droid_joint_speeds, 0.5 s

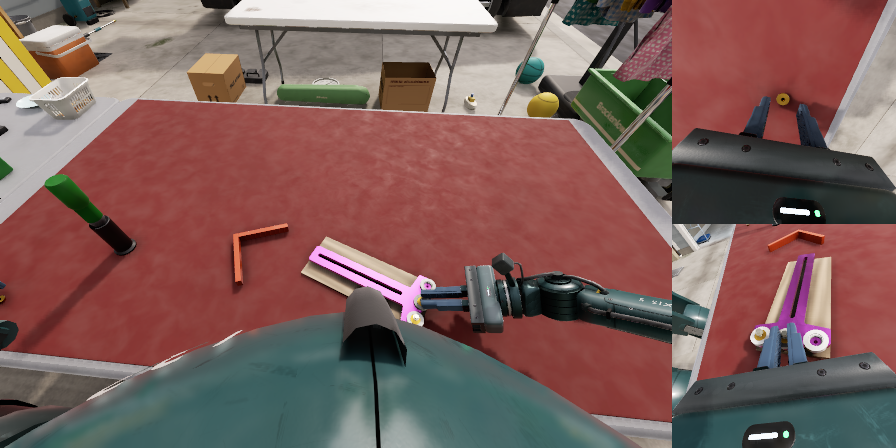R joints 55 65 -103 103 -16 33 -123, 348 -150 801, 8 91 -42, 100 -9 0, 11. L joints 58 82 -96 44 -64 62 -140, 274 736 794, 0 1 -100, -100 9 1, 38. Torso joints 395. Base. Camera 105 7 1317, 63 6 -78, 10 -100 0

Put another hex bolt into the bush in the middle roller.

[0.01, 0.00, -0.01, 0.00, -0.01, 0.00, 0.01, 0.77, 0.00, 0.00, 0.00, 0.00, 0.00, 0.00, 0.00, 0.65, 0.000, 0.000, 0.000, 0.000]
